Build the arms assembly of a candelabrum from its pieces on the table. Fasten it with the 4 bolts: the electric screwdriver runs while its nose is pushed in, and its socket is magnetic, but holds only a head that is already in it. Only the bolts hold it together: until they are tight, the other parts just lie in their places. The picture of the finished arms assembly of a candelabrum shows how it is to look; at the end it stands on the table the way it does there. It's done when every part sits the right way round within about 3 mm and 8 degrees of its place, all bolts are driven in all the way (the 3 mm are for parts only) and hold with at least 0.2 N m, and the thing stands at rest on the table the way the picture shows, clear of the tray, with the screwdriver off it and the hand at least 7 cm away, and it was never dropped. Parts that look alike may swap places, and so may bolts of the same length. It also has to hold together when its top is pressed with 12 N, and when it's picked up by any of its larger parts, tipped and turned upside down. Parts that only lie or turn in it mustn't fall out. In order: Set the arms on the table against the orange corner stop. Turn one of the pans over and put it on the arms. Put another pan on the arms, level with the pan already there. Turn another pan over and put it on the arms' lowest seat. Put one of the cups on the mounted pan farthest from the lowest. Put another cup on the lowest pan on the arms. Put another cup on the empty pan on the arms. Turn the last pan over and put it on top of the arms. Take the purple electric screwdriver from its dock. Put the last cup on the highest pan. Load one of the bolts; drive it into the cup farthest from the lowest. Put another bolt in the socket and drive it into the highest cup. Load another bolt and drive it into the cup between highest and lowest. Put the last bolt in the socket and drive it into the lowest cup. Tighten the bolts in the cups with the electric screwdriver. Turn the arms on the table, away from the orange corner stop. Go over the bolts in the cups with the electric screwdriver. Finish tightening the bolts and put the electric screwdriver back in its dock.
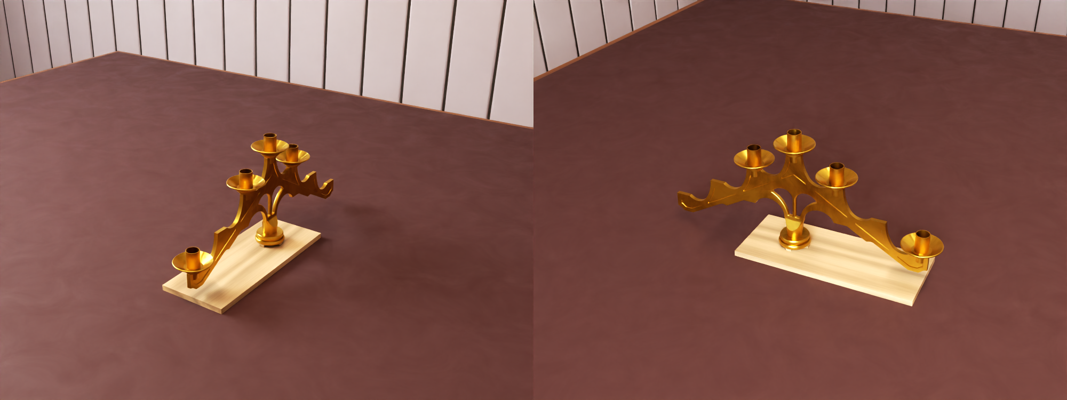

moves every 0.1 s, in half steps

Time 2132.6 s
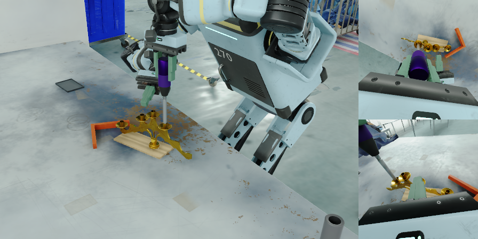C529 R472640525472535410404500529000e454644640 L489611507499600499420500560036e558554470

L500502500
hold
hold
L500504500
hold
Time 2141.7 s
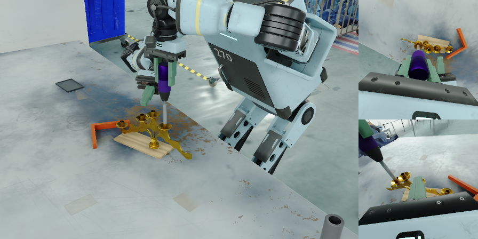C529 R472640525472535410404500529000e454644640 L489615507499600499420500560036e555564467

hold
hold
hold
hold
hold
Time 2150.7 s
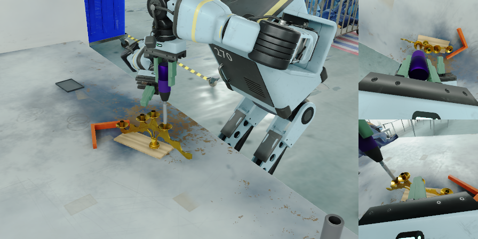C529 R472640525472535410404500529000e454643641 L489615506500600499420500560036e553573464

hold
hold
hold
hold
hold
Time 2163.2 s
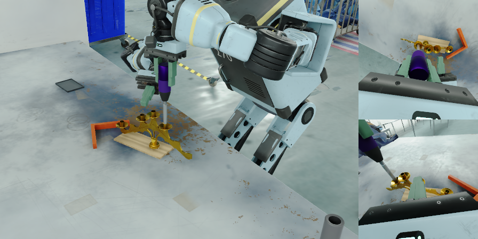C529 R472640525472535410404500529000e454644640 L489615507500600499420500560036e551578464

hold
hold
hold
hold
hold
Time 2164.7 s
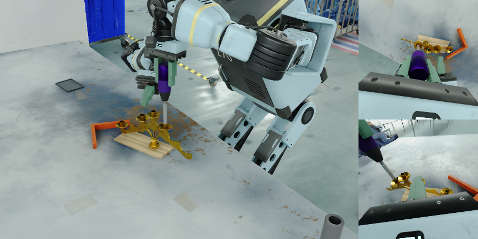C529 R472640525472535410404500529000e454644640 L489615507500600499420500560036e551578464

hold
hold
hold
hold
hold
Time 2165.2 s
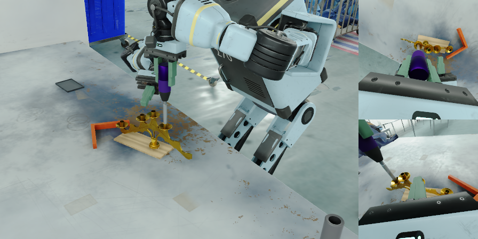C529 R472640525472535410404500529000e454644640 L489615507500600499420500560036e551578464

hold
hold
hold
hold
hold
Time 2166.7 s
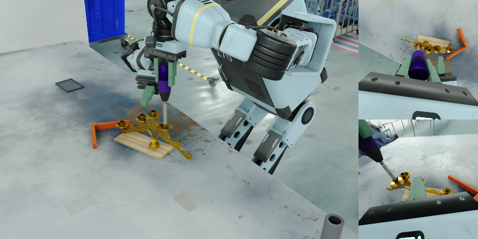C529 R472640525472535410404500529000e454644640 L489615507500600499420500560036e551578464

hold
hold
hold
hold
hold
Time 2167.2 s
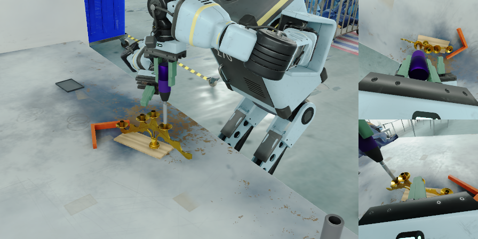C529 R472640525472535410404500529000e454644640 L489615507500600499420500560036e551578464

hold
hold
hold
hold
hold
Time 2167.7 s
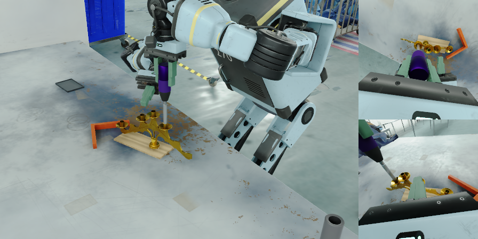C529 R472640525472535410404500529000e454644640 L489615507500600499420500560036e551578464

hold
hold
hold
hold
hold
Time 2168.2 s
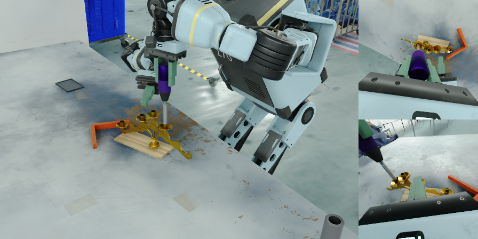C529 R472640525472535410404500529000e454644640 L489615507500600499420500560036e551578464

hold
hold
hold
hold
hold
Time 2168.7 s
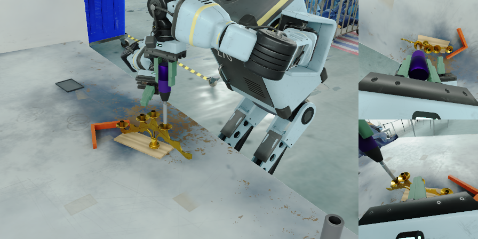C529 R472640525472535410404500529000e454644640 L489615507500600499420500560036e551578464

hold
hold
hold
hold
hold
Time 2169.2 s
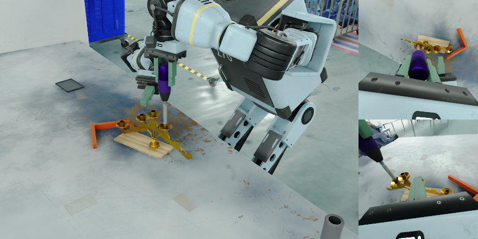C529 R472640525472535410404500529000e454644640 L489615507500600499420500560036e551578464

hold
hold
hold
hold
hold
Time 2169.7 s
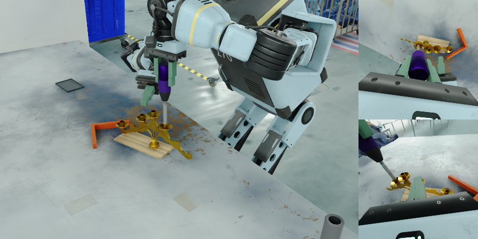C529 R472640525472535410404500529000e454644640 L489615507500600499420500560036e551578464

hold
hold
hold
hold
hold
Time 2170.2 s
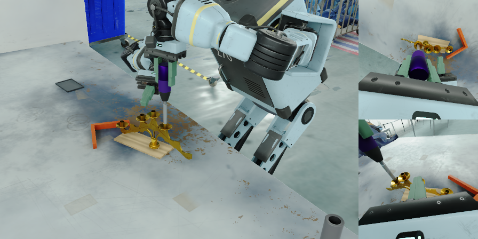C529 R472640525472535410404500529000e454644640 L489615507500600499420500560036e551578464

hold
hold
hold
hold
hold
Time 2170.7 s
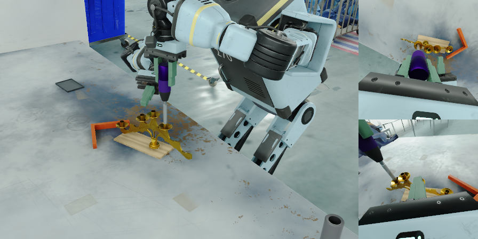C529 R472640525472535410404500529000e454644640 L489615507500600499420500560036e551578464

hold
hold
hold
hold
hold
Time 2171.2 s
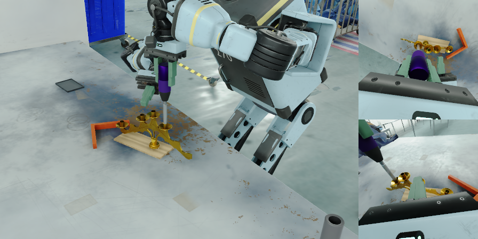C529 R472640525472535410404500529000e454644640 L489615507500600499420500560036e551578464

hold
hold
hold
hold
hold
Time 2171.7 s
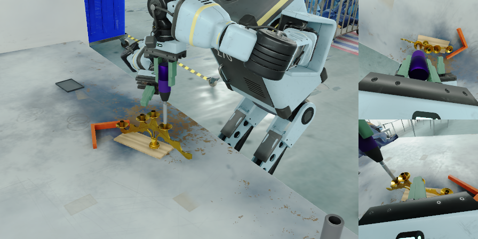C529 R472640525472535410404500529000e454644640 L489615507500600499420500560036e551578464

hold
hold
hold
hold
hold
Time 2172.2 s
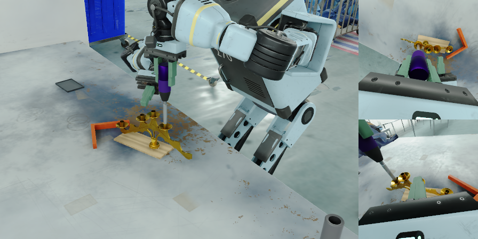C529 R472640525472535410404500529000e454644640 L489615507500600499420500560036e551578464

hold
hold
hold
hold
hold
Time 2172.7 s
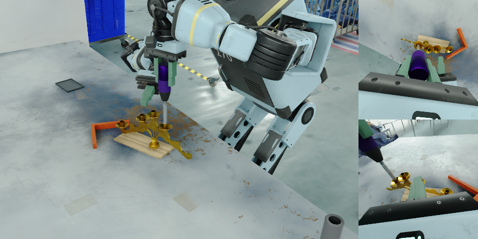C529 R472640525472535410404500529000e454644640 L489615507500600499420500560036e551578464

hold
hold
hold
hold
hold
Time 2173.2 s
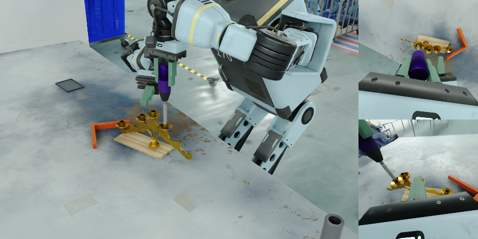C529 R472640525472535410404500529000e454644640 L489615507500600499420500560036e551578464

hold
hold
hold
hold
hold
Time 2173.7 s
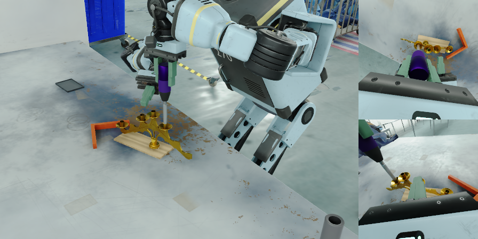C529 R472640525472535410404500529000e454644640 L489615507500600499420500560036e551578464

hold
hold
hold
hold
hold
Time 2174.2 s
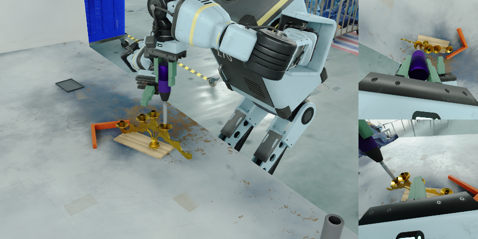C529 R472640525472535410404500529000e454644640 L489615507500600499420500560036e551578464

hold
hold
hold
hold
hold
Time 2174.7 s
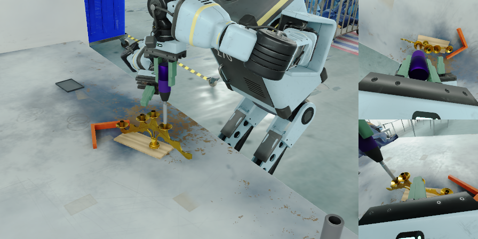C529 R472640525472535410404500529000e454644640 L489615507500600499420500560036e551578464

hold
hold
hold
hold
hold
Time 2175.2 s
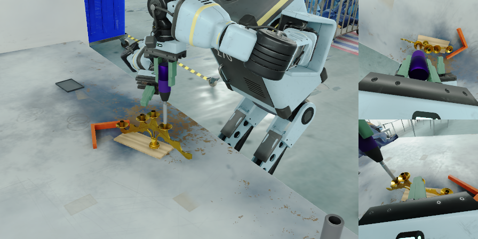C529 R472640525472535410404500529000e454644640 L489615507500600499420500560036e551578464

hold
hold
hold
hold
hold
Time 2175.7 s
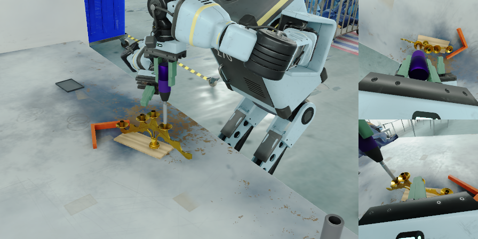C529 R472640525472535410404500529000e454644640 L489615507500600499420500560036e551578464

hold
hold
hold
hold
R501504502
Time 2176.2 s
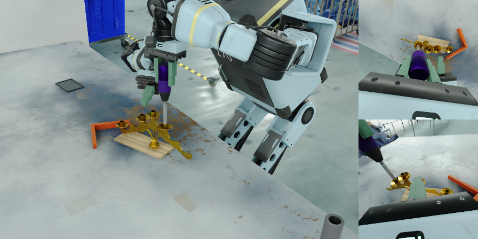C529 R472640525472535410404500529000e454644640 L489615507500600499420500560036e551578464

R504514505504500499500
R506528511511500496500
R508546516519500494500
R503560516525500492500
R494570508528500491500e493490492
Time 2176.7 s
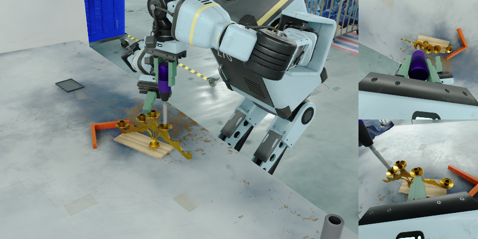C529 R473650528474547416404500530000e455644642 L489615507500600499420500560036e551578464

R484568497530500488500
R478564491532500487500
R479556488528500491500
R485548492521500493500
R491536499511500496500
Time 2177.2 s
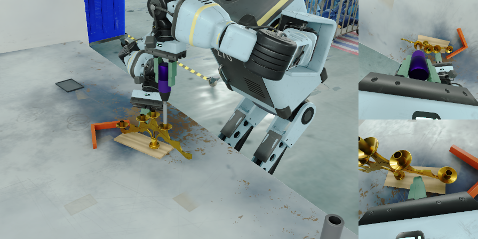C529 R469666526479569431405501530000e453641635 L489615506500600499420500560036e551578464

R496522501
R499512503502500499500
hold
hold
hold
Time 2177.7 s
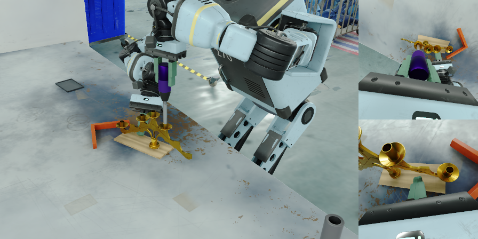C529 R468669526480571432405501530000e453642636 L489615507500600499420500560036e551578464

hold
hold
hold
hold
hold
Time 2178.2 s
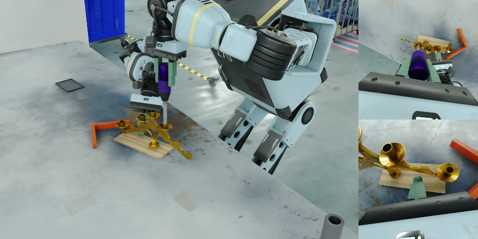C529 R468669526479571432405501530000e453642636 L489615507500600499420500560036e551578464

hold
hold
hold
hold
hold
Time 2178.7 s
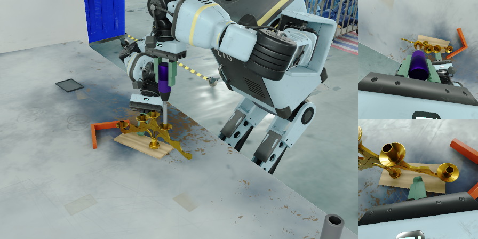C529 R468669526479571432405501530000e453642636 L489615507500600499420500560036e551578464

hold
hold
hold
hold
hold
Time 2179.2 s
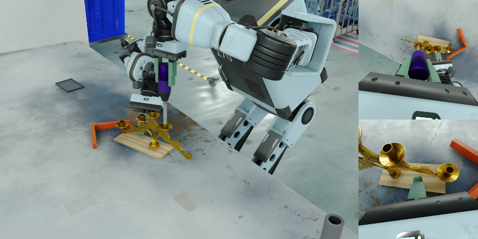C529 R468669526479571432405501530000e453642636 L489615507500600499420500560036e551578464

hold
hold
hold
hold
hold
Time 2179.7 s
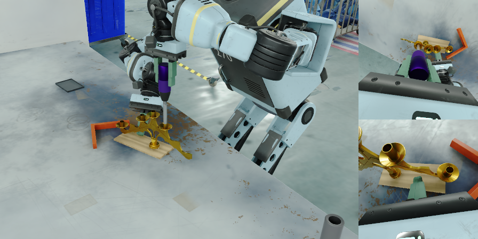C529 R468669526479571432405501530000e453642636 L489615507500600499420500560036e551578464

hold
hold
hold
hold
hold
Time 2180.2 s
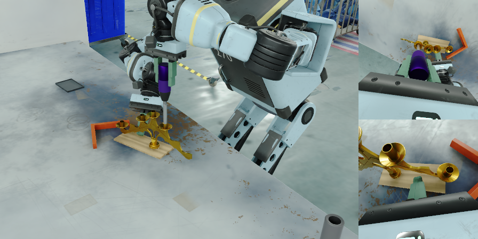C529 R468669526479571432405501530000e453642636 L489615507500600499420500560036e551578464

hold
hold
hold
hold
hold
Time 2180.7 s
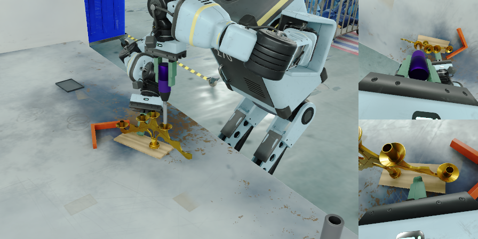C529 R468669526479571432405501530000e453642636 L489615507500600499420500560036e551578464

hold
hold
hold
hold
hold
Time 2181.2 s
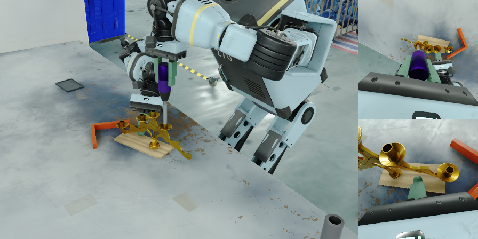C529 R468669526479571432405501530000e453642636 L489615507500600499420500560036e551578464

hold
hold
hold
hold
hold
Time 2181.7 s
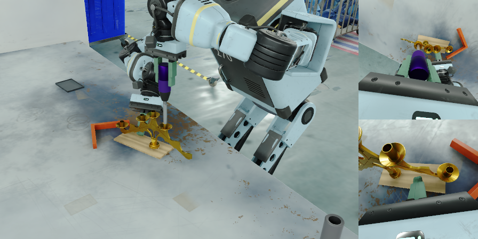C529 R468669526479571432405501530000e453642636 L489615507500600499420500560036e551578464

hold
hold
hold
hold
hold
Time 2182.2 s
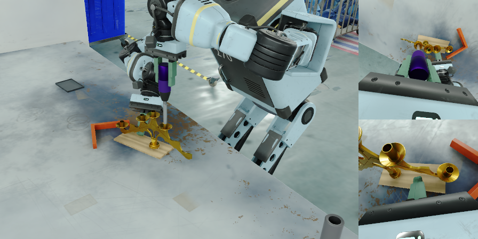C529 R468669526479571432405501530000e453642636 L489615507500600499420500560036e551578464

hold
hold
hold
hold
hold
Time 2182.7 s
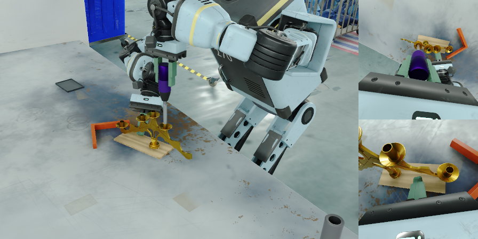C529 R468669526479571432405501530000e453642636 L489615507499600499420500560036e551578464

hold
hold
hold
hold
hold
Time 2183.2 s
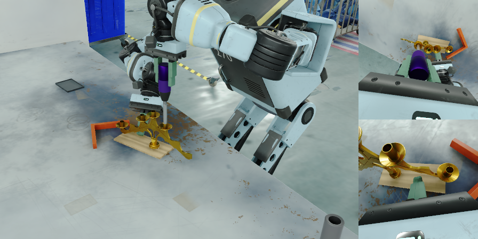C529 R468669526479571432405501530000e453642636 L489615507500600499420500560036e551578464

hold
hold
hold
hold
hold
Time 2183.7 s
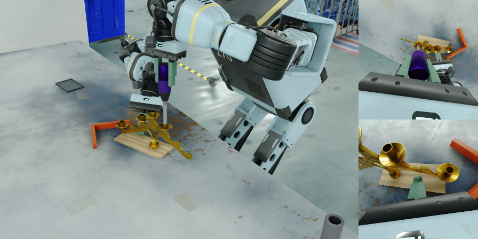C529 R468669526479571432405501530000e453642636 L489615507500600499420500560036e551578464

hold
hold
hold
hold
hold
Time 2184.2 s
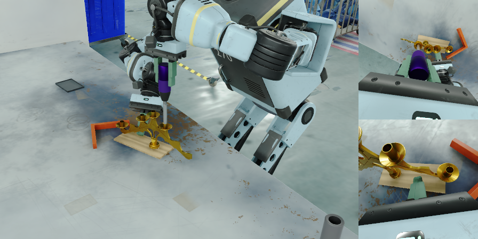C529 R468669526479571432405501530000e453642636 L489615507500600499420500560036e551578464

hold
hold
hold
hold
hold
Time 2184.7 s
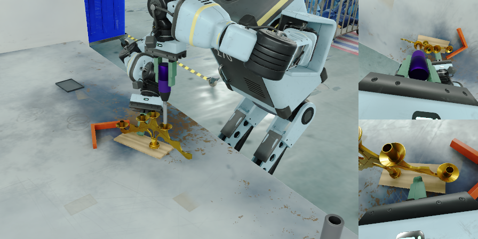C529 R468669526479571432405501530000e453642636 L489615507500600499420500560036e551578464

hold
hold
hold
hold
hold
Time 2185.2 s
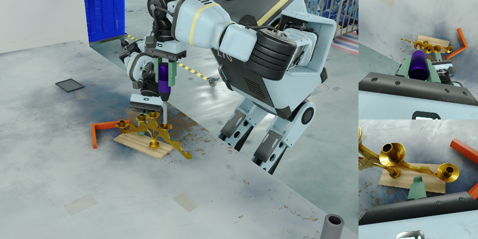C529 R468669526479571432405501530000e453642636 L489615507500600499420500560036e551578464

hold
hold
hold
hold
R500502500
